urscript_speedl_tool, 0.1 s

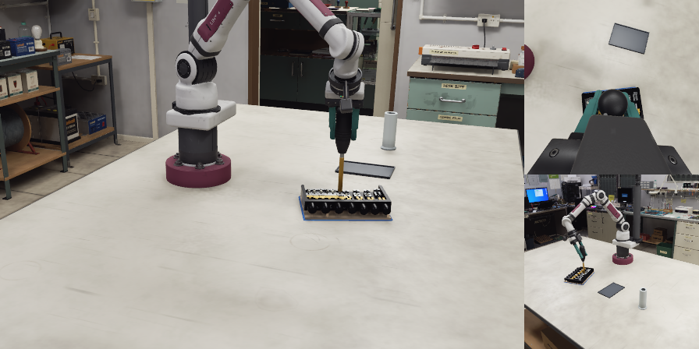R 191 365 1334, 8 88 46, 99 0 -17, 36. Camera 532, 0 33 94, 100 -1 0

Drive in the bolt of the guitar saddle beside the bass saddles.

speedl(in_tool([0.000, 0.000, 0.000, 0.00, 0.00, 0.00]), a=5)
rq_move(254)
